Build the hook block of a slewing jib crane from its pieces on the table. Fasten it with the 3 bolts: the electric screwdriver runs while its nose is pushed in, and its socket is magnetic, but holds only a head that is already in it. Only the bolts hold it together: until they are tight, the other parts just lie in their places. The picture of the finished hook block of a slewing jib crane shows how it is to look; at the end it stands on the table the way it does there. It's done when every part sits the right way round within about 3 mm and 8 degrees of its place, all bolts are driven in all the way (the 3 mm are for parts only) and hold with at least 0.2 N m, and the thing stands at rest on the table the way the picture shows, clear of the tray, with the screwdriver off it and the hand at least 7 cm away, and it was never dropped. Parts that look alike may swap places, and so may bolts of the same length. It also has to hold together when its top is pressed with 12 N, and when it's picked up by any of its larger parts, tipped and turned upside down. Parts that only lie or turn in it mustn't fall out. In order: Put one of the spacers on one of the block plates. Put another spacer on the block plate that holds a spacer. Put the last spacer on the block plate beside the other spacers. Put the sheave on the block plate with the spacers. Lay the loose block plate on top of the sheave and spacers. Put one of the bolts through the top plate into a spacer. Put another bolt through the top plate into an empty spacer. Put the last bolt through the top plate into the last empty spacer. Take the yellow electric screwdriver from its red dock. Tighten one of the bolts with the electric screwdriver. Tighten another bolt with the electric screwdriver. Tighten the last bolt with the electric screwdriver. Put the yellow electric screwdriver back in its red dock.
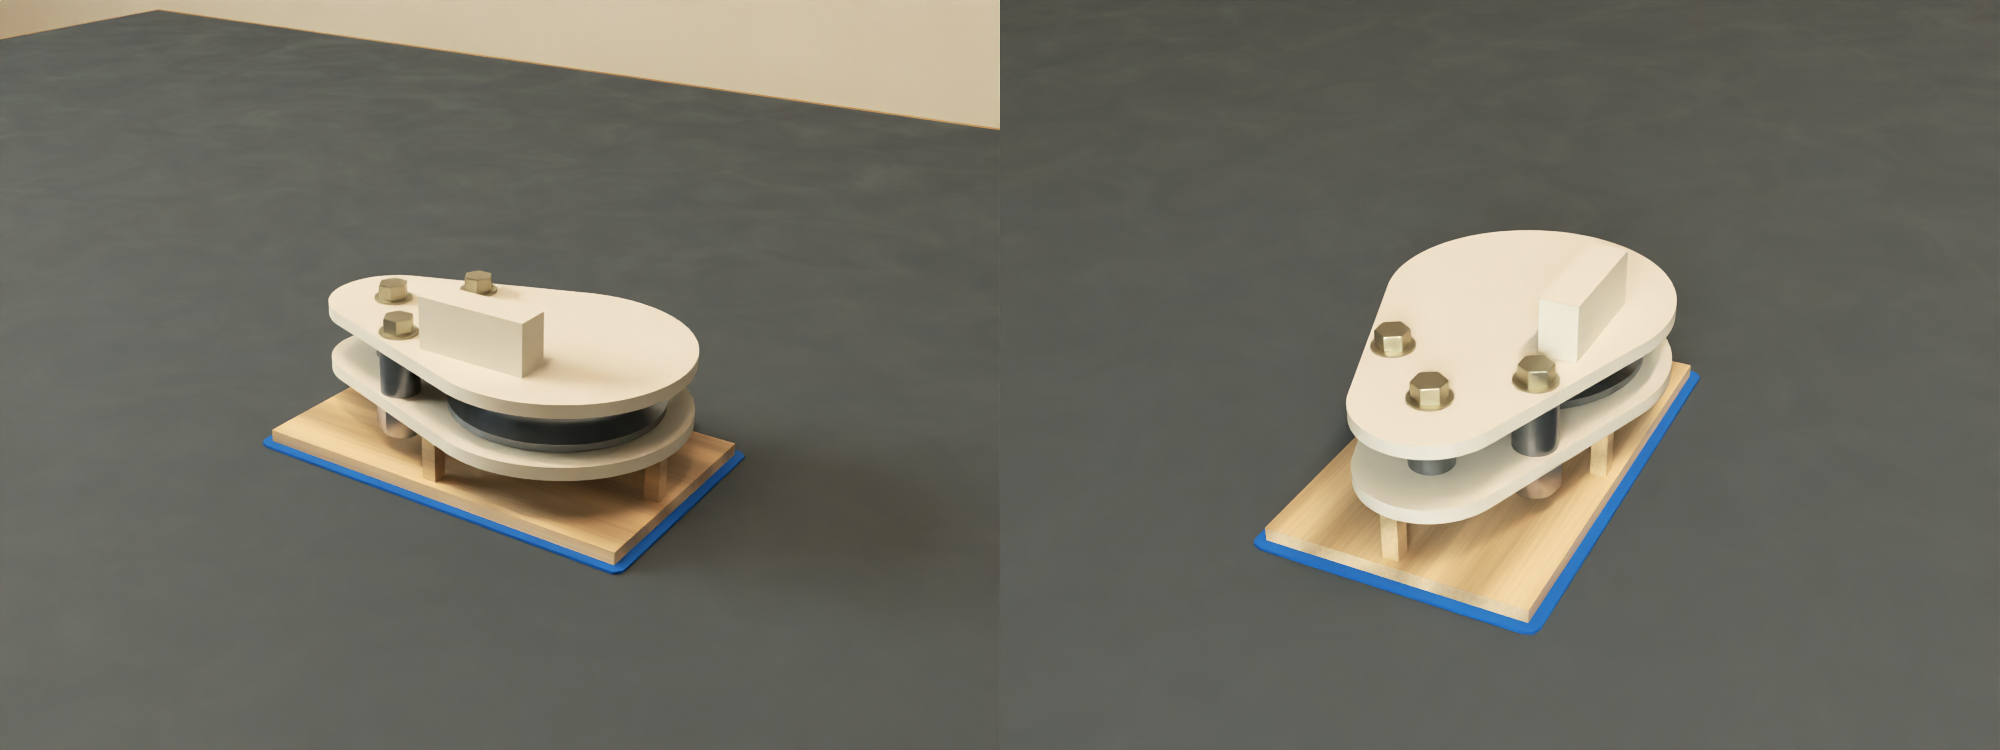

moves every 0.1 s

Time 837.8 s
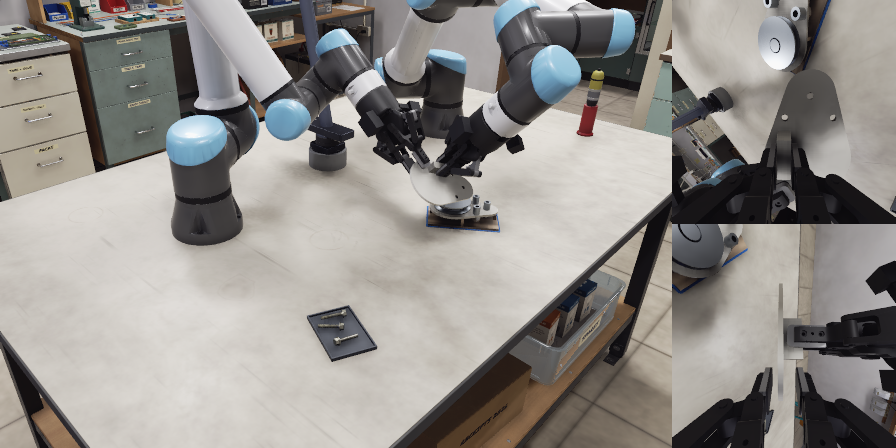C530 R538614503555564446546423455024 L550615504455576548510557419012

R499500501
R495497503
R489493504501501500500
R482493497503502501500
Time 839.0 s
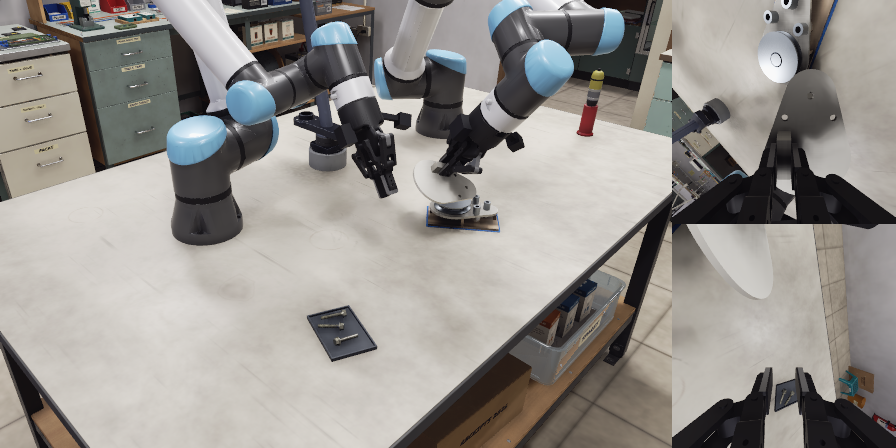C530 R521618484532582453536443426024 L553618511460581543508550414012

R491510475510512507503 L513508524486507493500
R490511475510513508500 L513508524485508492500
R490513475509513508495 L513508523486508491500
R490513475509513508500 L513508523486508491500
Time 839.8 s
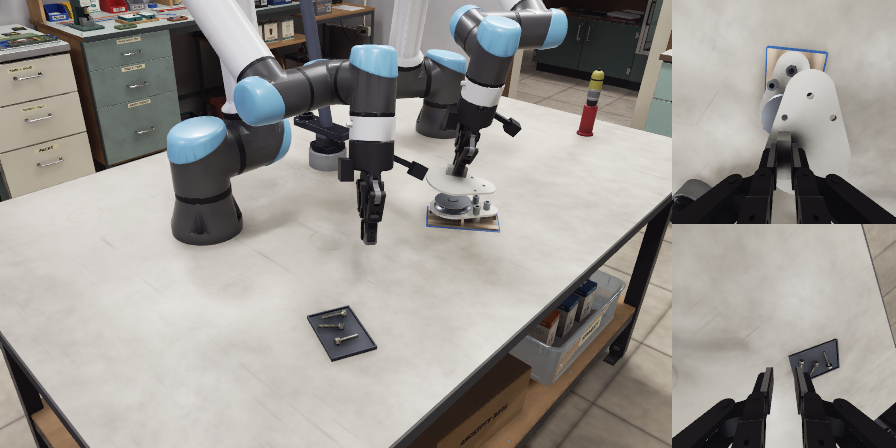C530 R513629462496596473513474404022 L564628531489599513494512401012

R490512475509512510500 L510515518489508491500
R491511476508512511500 L508517514492506492500
R491511477508512511500 L506517510495504495500
R490512476508512511500 L503515506497502497500
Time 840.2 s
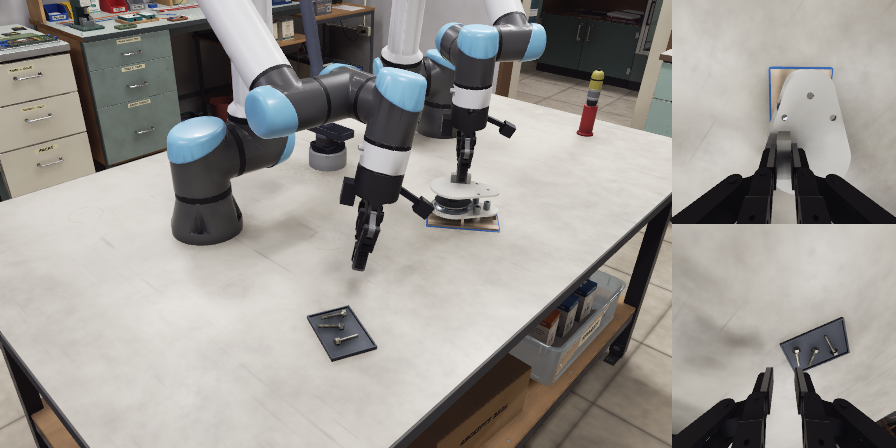C530 R509634452480597487500487401022 L567635538500600502486502401012

R490513476508512511500 L501511502
R490514475507511511500
R491516474507510510500 L500501500
R492517477505507507500
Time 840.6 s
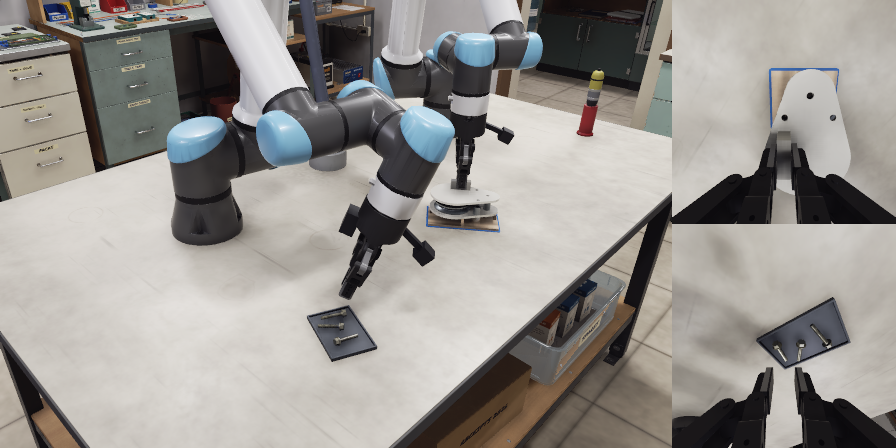C530 R504641440462592505482498402022 L568639539502600500485500401012

R493518482503504505500
R496516490
R498513496
R499507500
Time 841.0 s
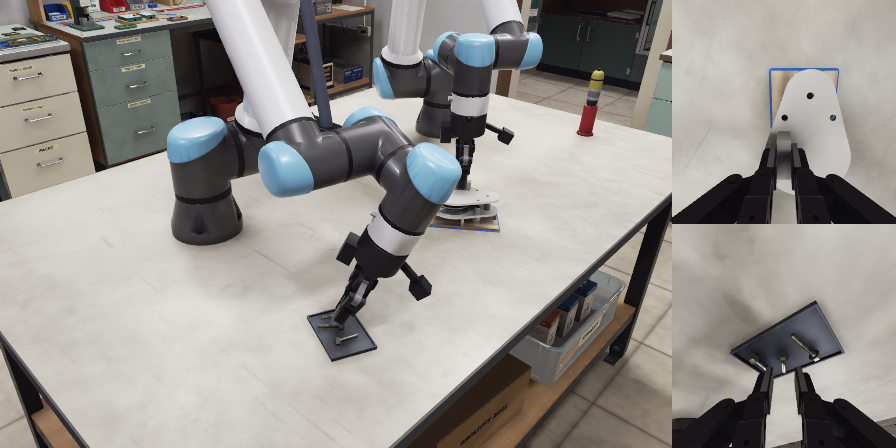C530 R502648435458590510478500402022 L568639539502600500485501401012

hold
hold
hold
hold
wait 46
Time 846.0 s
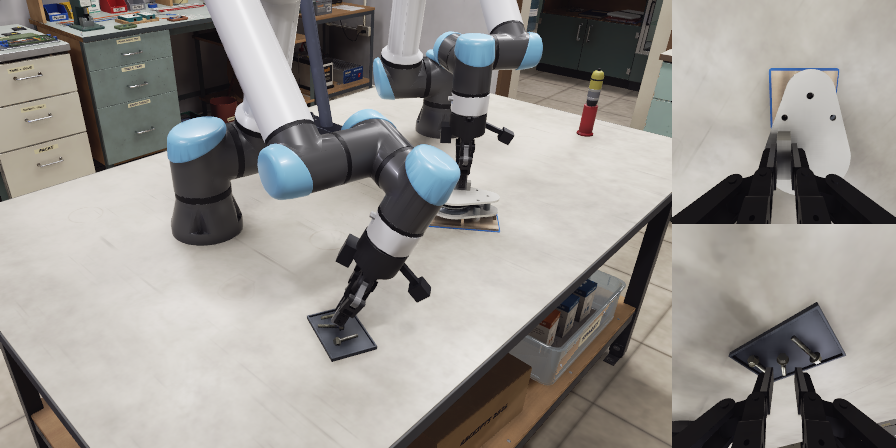C530 R502648435458591509479500402022 L568639539502600500485501401012

L499500500
L499502500
L500503500500500499500
L500503499
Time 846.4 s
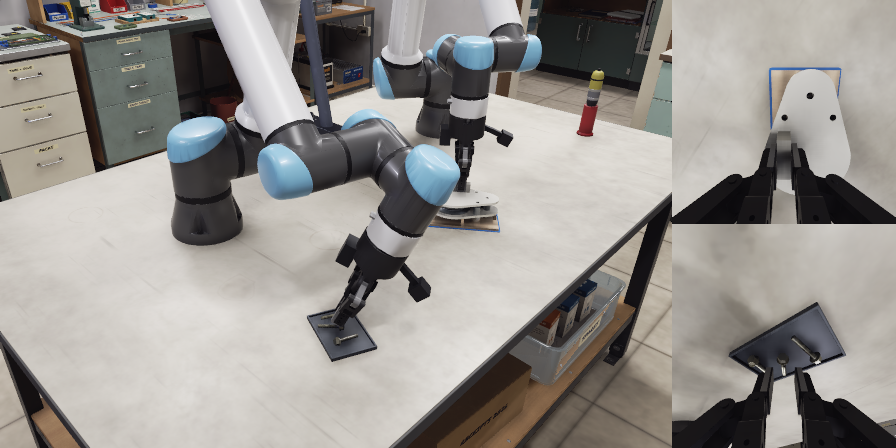C530 R502648435458591509479500402022 L567641539502600501485501401012

L500502499
L500501500
L500501500
hold
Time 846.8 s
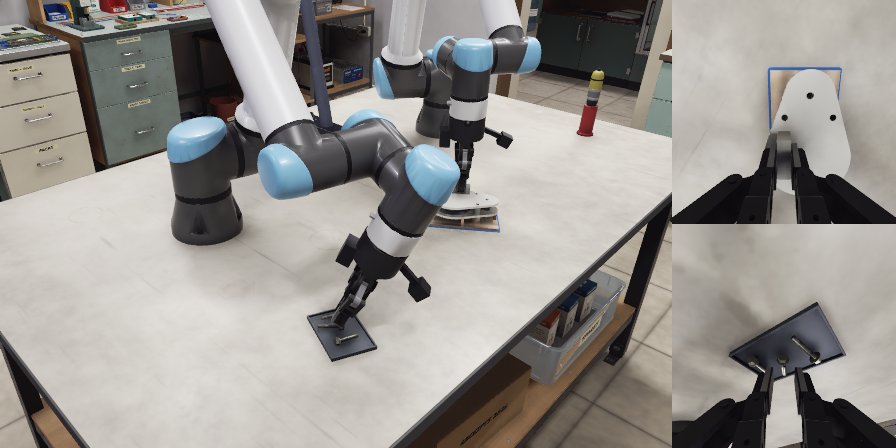C530 R502648435458591509479500402022 L567641538502600500485501401012

L500501500
L500502500
L500503500
L500500500
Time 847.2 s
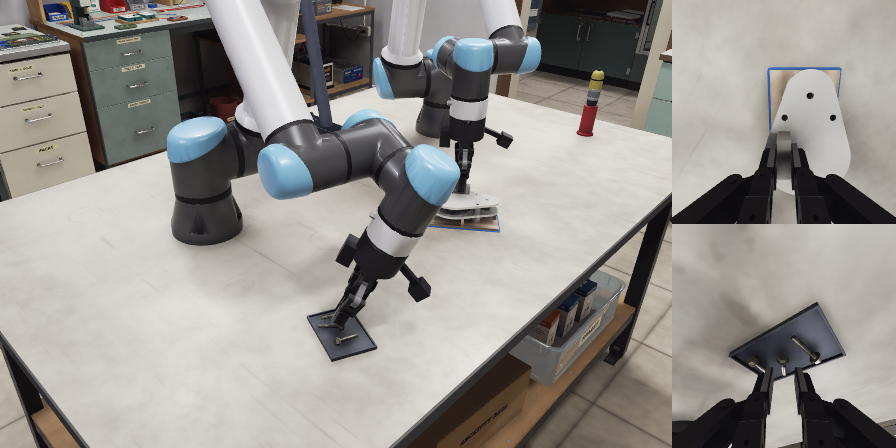C530 R502648435458591509479500402022 L567641539502600500485500401012

hold
hold
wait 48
L501500499
hold
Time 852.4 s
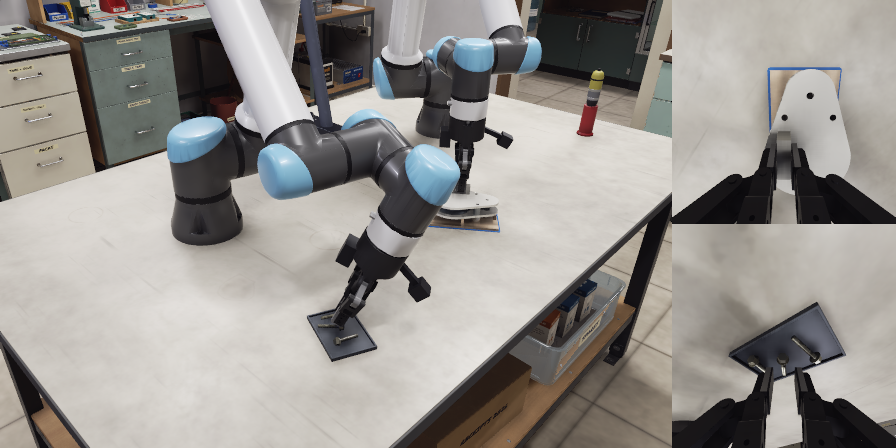C530 R502648435458591509479500402022 L568641538502600500485501401012

hold
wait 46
L500500500500500499514
hold
L500500500500500500500
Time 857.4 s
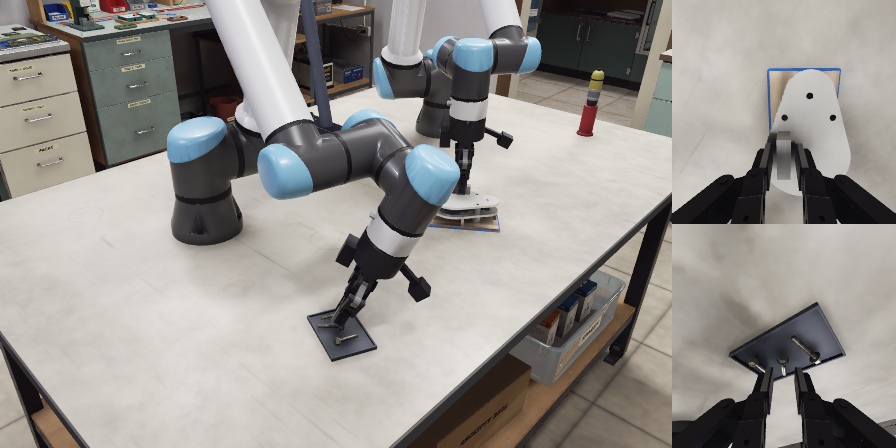C530 R502648435458591509479500402022 L568641538503600500485501401026

hold
hold
hold
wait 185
R500500500500499500500
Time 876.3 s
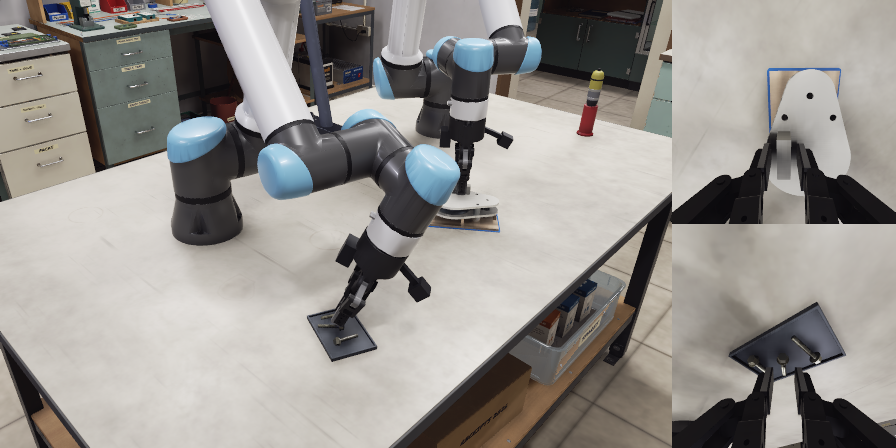C530 R502648435458591509479500402022 L568641538502600500485501401026

R500502500500497500500
R501504500500495500500
R500505500
R500506500
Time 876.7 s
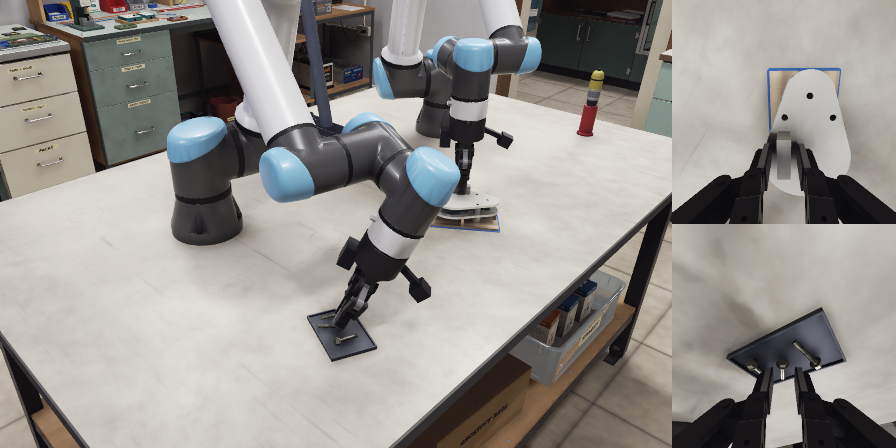C530 R502650435458590507484500401022 L568641538502600500485501401026

R500507500
R500506501
R500505500
R500504500
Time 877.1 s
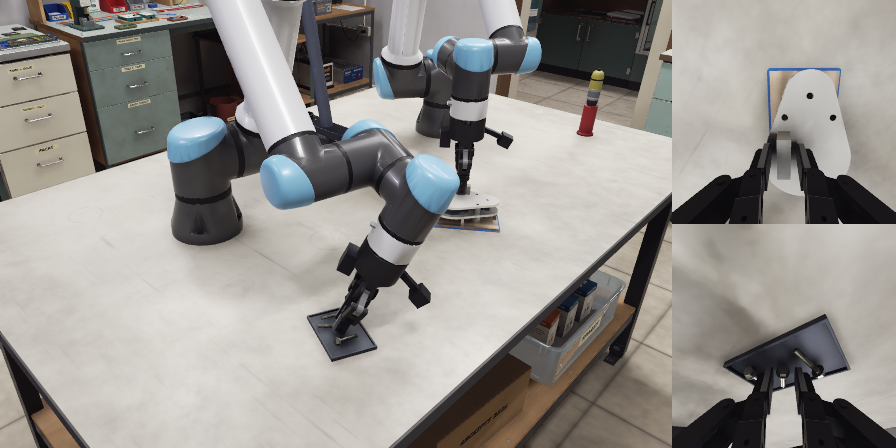C530 R502653435458590507483500401022 L568641538502600500485501401026

R500504500
R500503500
R500503501
hold
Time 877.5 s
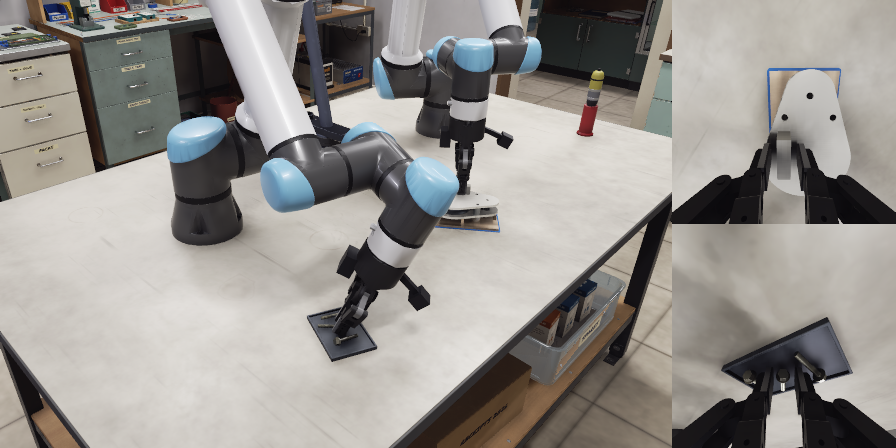C530 R502654435458590507483500401022 L568641538502600500485501401026

R500500500
hold
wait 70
R500500500500500500490
R500500501500500500490
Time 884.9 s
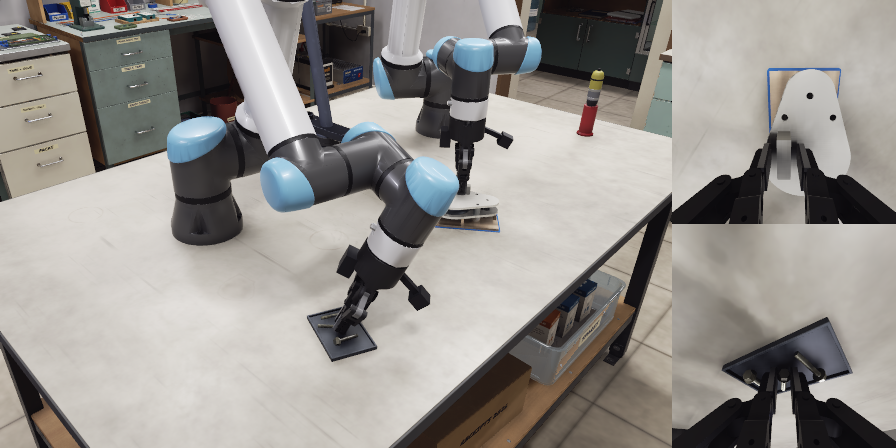C530 R502654435458591507483500401014 L568641538502600500485501401026

R500500500500500500493
R500500500500500500493
R500500500500500500493
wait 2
R500494501 L500494501
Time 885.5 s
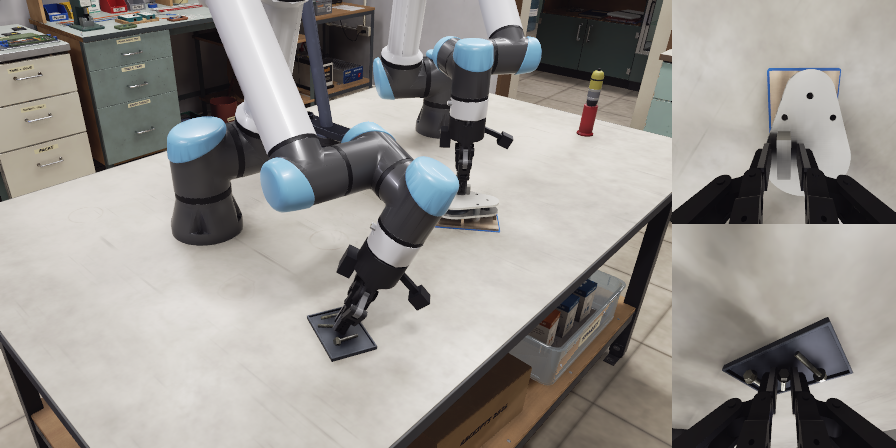C530 R502654435458590507484500401013 L568641538502600500485501401026

R502487503 L501487502
R508482511499500498500 L508481509
R515481520499499496500 L517480518500499500500
R521483528499498492500 L526481526500498500500
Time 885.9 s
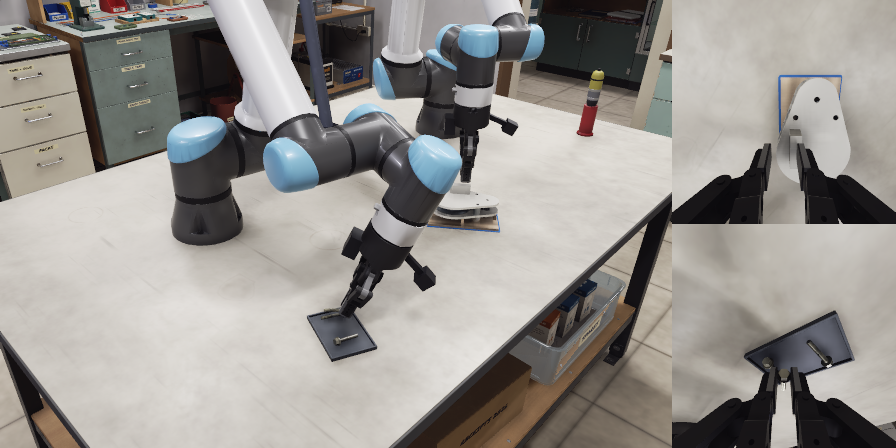C530 R506647440461592505484499401013 L571634542503600500485500401026

R524488531499497488500 L531485532501497500500
R525491531498497485500 L534488534501496500500
R525492529498497483500 L534490534501495500500
R525493529499496482500 L533491535500494500500
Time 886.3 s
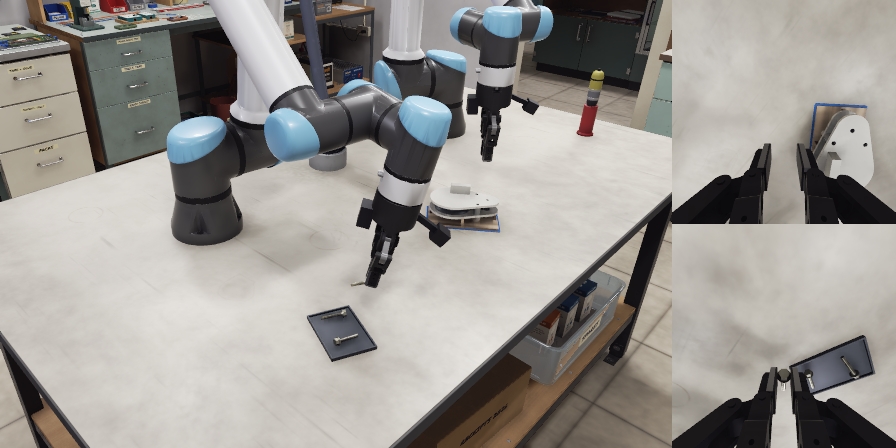C530 R516642454480598501489499401013 L585628557502600500491500400026

R527493531499496482500 L533490536500493500503
R528492532499496482500 L534490536501493499500
R527492532499496482500 L536490537502494499504
R526492531499496482500 L534490537502494500500
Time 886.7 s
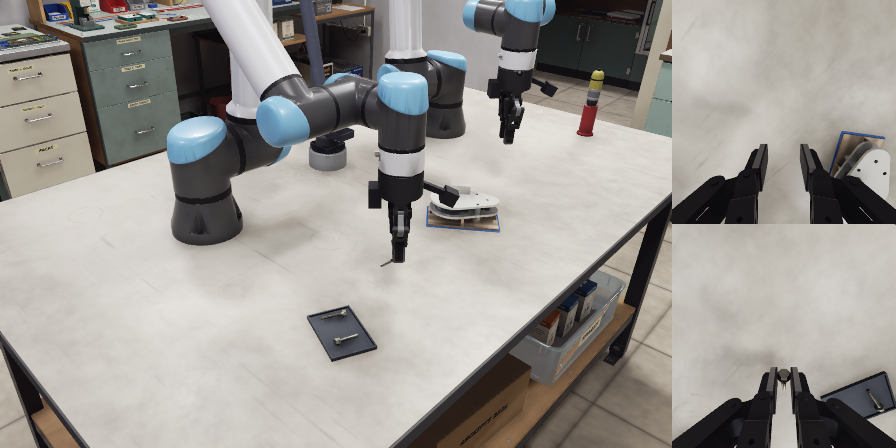C530 R528639468506600499495499400013 L600624573501600500501500400033

R526492532500496481500 L534490539501493500504
R525492531500496481500 L534489538501493499500
R525492530500496481500 L534489537501493499504
R525493530501496482500 L534489536501494499500
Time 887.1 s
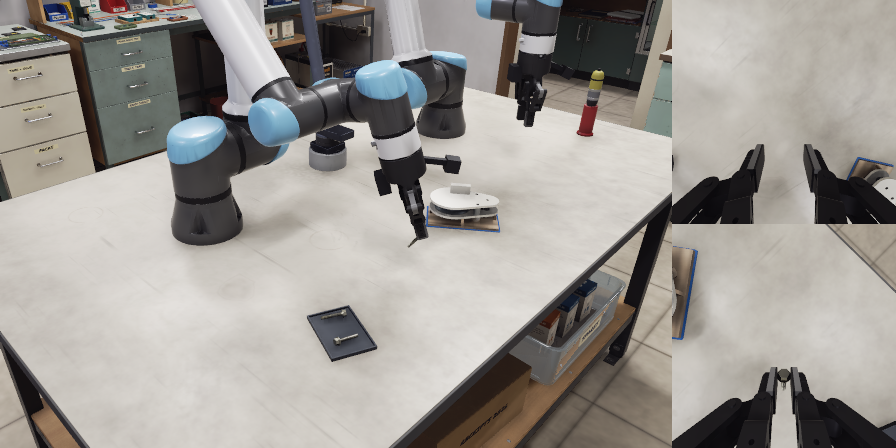C530 R539635481532595499501499400013 L615619590501600500511500401040

R526493531501496482500 L534490537501494500504
R526493531501496482500 L534491537501493500500
R526494531501495482500 L535490536502493500504
R526493532502495481500 L534490536502494499500
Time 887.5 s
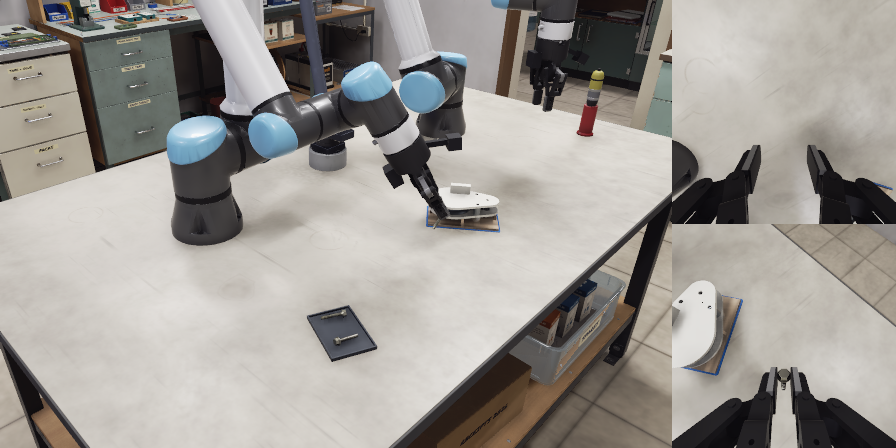C530 R550632495555583502506498400013 L629615605500600500520500402047

R525492534502496481500 L534489536501493499504
R524492534502496481500 L534490536501493500500
R525492533503495481500 L534491536501493500505
R525493533503495483500 L534491536501493500500
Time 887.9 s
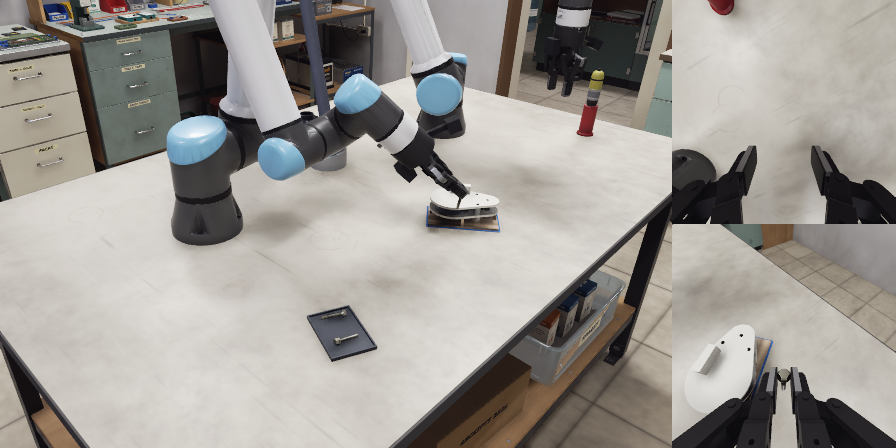C530 R560629508573568507511499401013 L642611619500600500529500404056

R525495533502496486500 L534490535501494500500
R523500530502498489500 L535489537501494500500
R519505525501499493500 L534489538501493500500
R512510515501499496500 L534489537501493500500
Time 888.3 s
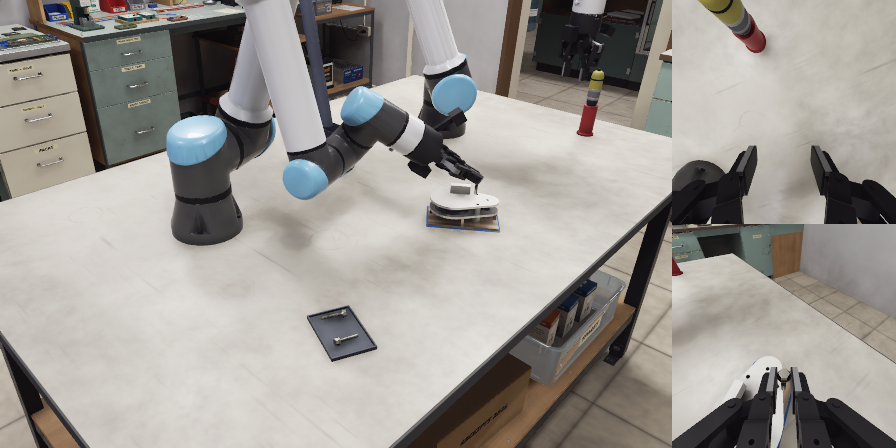C530 R571628523583554512516499401013 L658606637500600500539500408055

R506512505 L534490536501493500504
R502509501 L534490536501494500500
L534491536501495500500
L532492534501496500500
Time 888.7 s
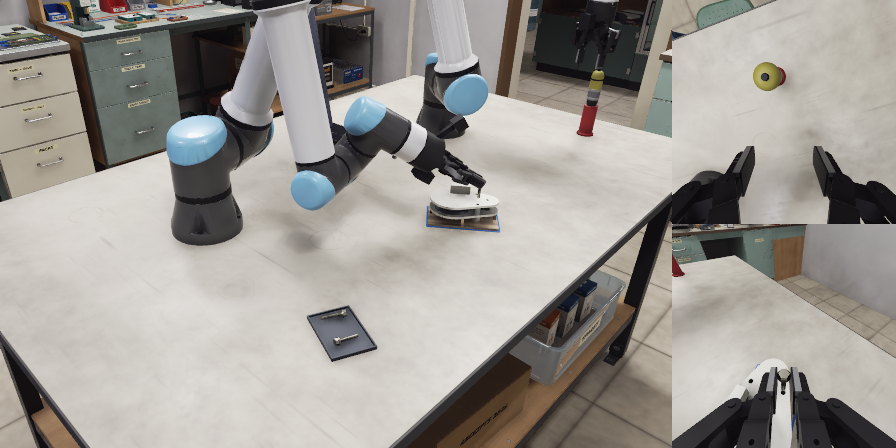C530 R572631524584552513516499401013 L673602653499600500548501412059

L529495531500497499497
L524500526500498499500
L519505521
L512509512
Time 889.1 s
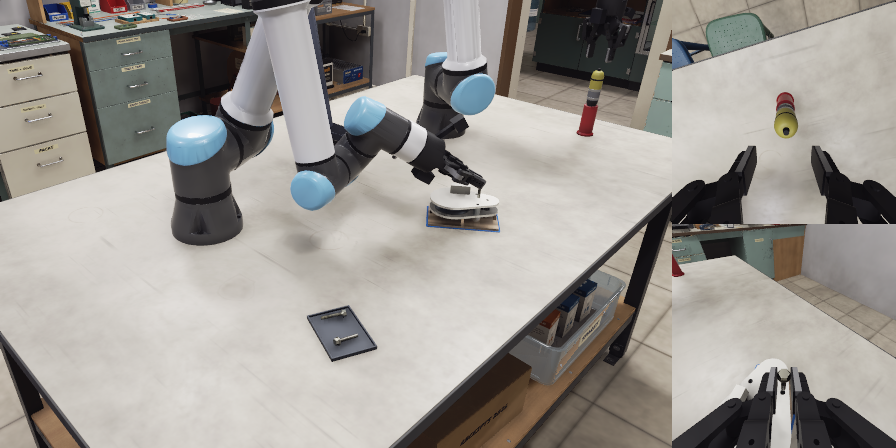C530 R572631524584552513516499401013 L683601664499600500550500414056

L506510505
L501507500
L500503500
hold
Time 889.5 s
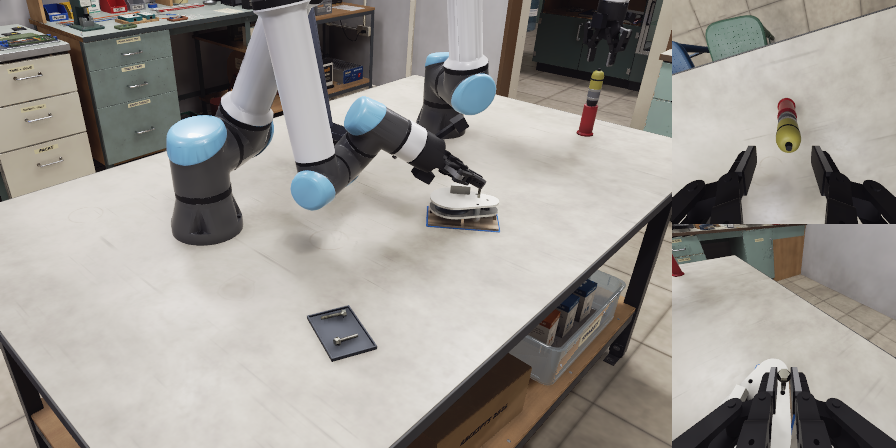C530 R572631524584552513516499401013 L685604665500600500550500414056

hold
hold
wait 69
R500502501
R500504502499500500500
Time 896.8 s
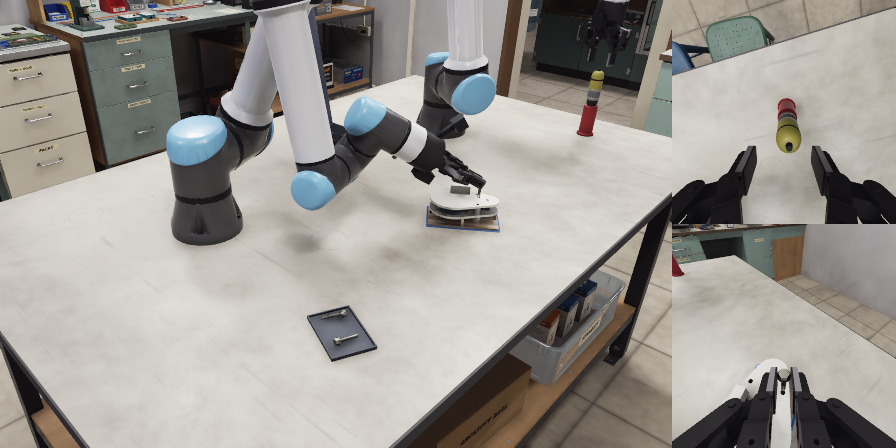C530 R572632524584552513516499401013 L685604666500600500550500414056

R500504501
R500504500
R500504500
R500504500
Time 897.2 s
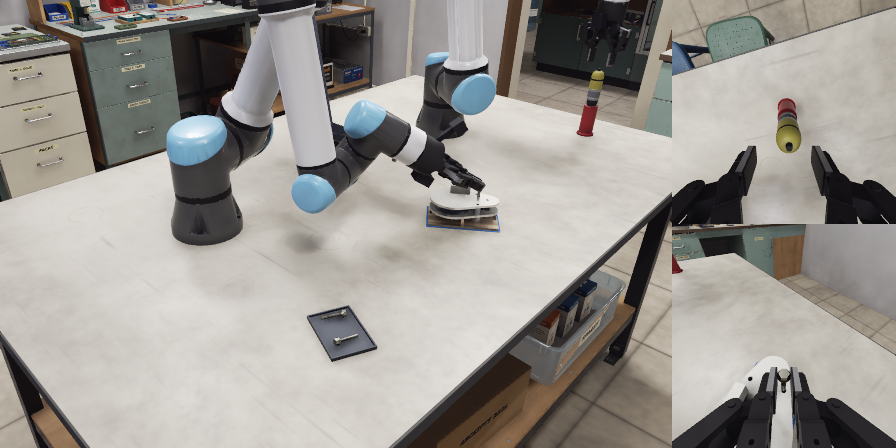C530 R572633524584553513516498401013 L685604666500600500550500414056

R500504499
R500503499
R501502500
R501502500
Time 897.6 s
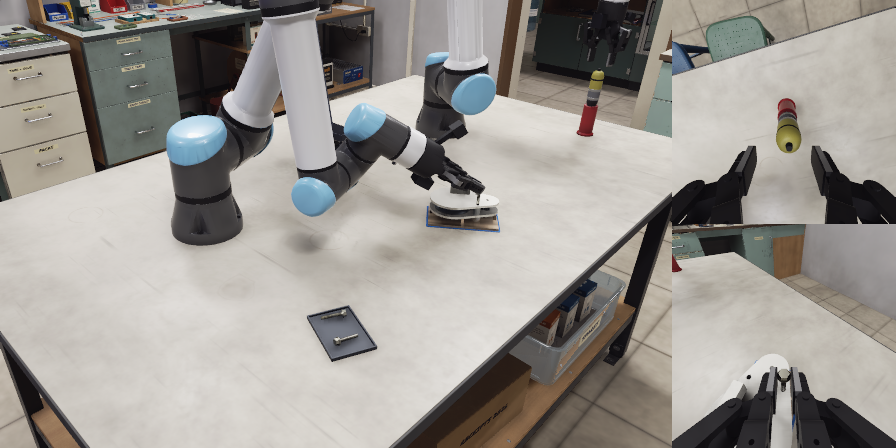C530 R572635524584553513516498401013 L685604666500600500550500414056

R500502500
hold
R500501500
R500502500
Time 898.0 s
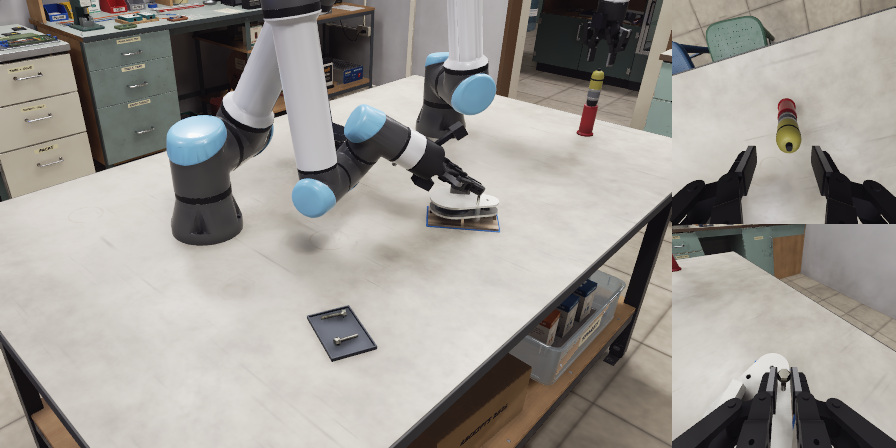C530 R572635524584553513516498401013 L685604666500600500550500414056

R500502500
R500502500
R500502500
R500502500
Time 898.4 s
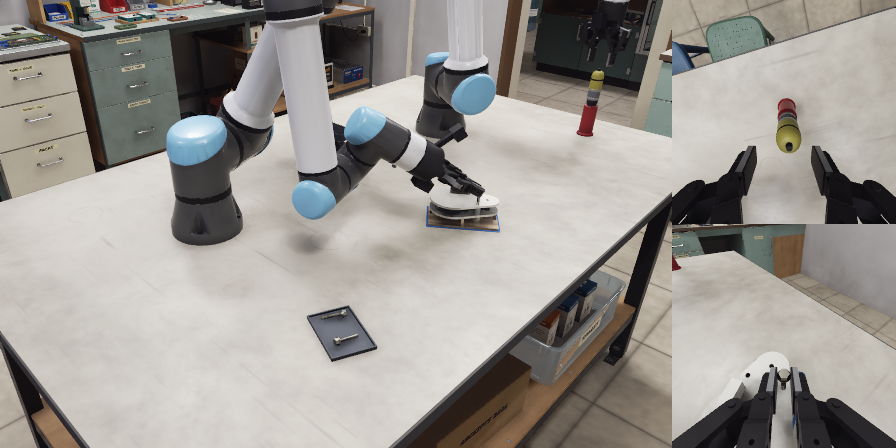C530 R572636524584553513516498401013 L685604666500600500550500414056

R500502500
R500502500
R500503500
R500504500
